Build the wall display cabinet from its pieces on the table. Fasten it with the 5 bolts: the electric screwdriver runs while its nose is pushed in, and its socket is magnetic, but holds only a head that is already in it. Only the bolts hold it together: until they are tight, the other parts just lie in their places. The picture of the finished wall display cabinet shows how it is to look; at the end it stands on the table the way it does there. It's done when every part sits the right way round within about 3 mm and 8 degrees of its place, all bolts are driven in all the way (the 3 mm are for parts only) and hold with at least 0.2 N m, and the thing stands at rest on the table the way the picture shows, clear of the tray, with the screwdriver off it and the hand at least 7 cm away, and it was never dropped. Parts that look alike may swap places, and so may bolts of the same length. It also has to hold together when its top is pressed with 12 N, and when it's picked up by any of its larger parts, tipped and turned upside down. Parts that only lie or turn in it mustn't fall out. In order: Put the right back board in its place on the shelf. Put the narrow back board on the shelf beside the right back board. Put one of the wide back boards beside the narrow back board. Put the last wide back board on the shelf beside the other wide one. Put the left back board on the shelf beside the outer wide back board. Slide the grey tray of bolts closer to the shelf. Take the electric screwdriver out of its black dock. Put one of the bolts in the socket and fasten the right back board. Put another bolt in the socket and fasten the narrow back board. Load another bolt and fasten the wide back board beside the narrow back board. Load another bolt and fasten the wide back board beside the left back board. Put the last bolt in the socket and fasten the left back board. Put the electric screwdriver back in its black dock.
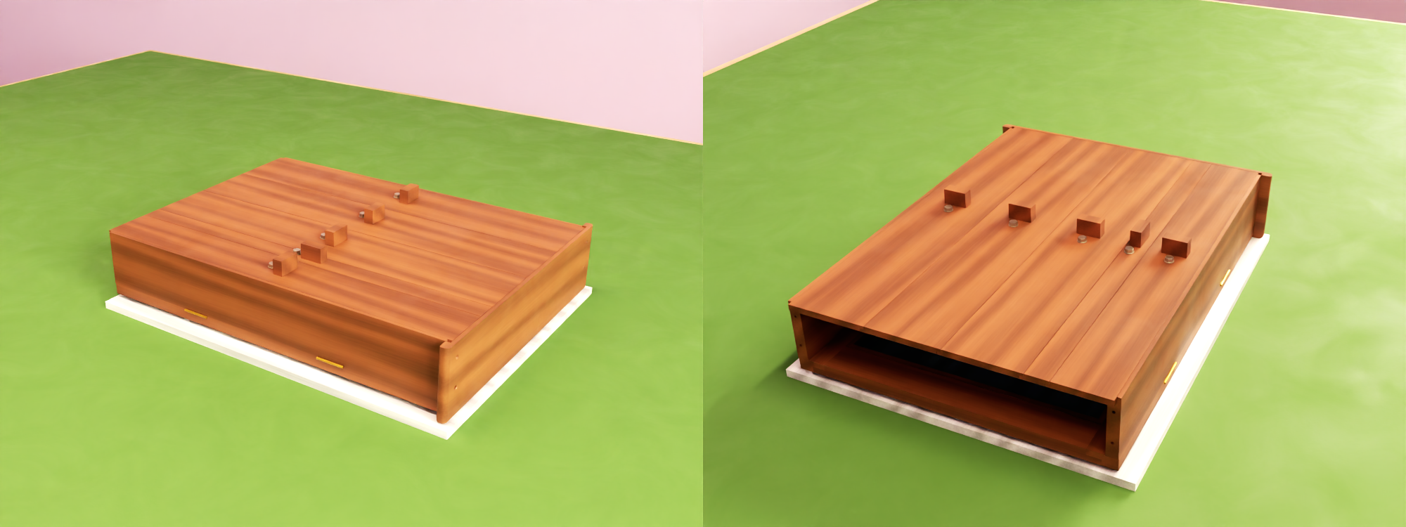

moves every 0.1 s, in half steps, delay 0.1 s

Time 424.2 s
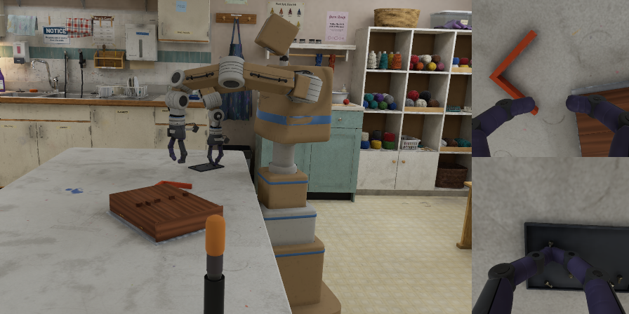C513 R475619741500600500428500431000t500498644i500504645e461534785 L446595631500600504555503416032t500524630i500476631e497509616

R502482502e496478501
R501476504
R497476507e497468507
R487478518e501462522
R473482533e506460538
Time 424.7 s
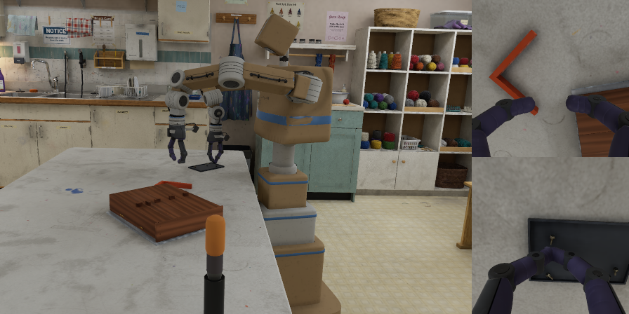C513 R475615742500600500428500431000t500498644i500504645e460529786 L446595631500600504555503416032t500524630i500476631e497510616

R466482540e511454543
R465482538
R475484524e509474529
R494496511500500500500
hold
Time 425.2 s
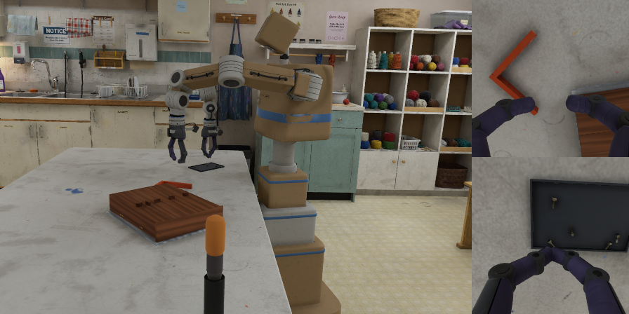C513 R467611750500600500427500431000t500498644i500504645e463519795 L446595631500600504555503416032t500524630i500476631e497509616

hold
R504496499
hold
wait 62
R502498500
R502508500
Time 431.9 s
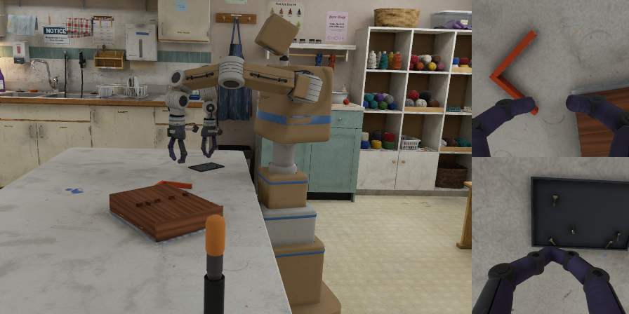C513 R467611751500600500428500431000t500498644i500504645e463519796 L446595631500600504555503416032t500524630i500476631e497509616

R502518500
R502524500
R502524500500500502500
R504516497
hold
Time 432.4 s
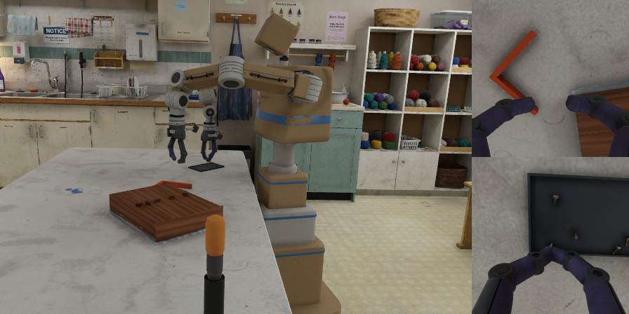C513 R466616751500600500428500431000t500498644i500504645e462523795 L446595631500600504555503416032t500524630i500476631e497509616

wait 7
R502498500
R502500500
R502502500
R502504500
R502506500
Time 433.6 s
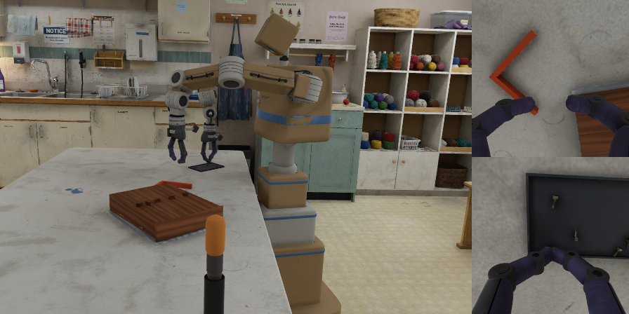C513 R467618751499600500428500431000t500498644i500504645e462524795 L446595631500600504555503416032t500524630i500476631e497509616

R504506499
R504496499
hold
R502498500
hold
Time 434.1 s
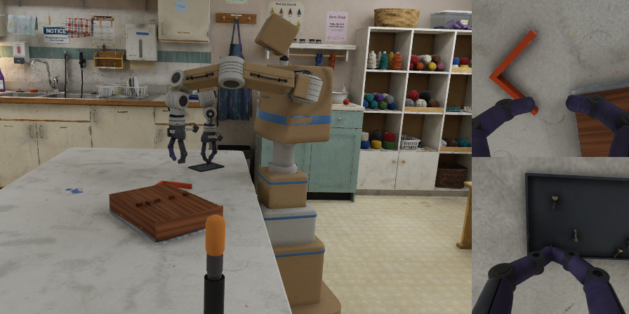C513 R467618751499600500428500431000t500498644i500504645e462524794 L446595631500600504555503416032t500524630i500476631e497510616

hold
hold
hold
hold
hold
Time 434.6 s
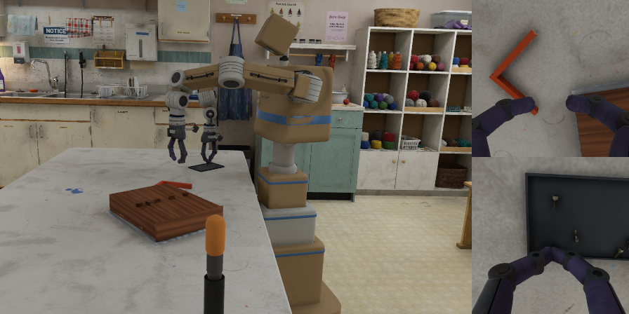C513 R467618751499600500428500431000t500498644i500504645e462524794 L446595631500600504555503416032t500524630i500476631e497509616

hold
R506498497
R507498495
R509498493
R509498491
R509498491
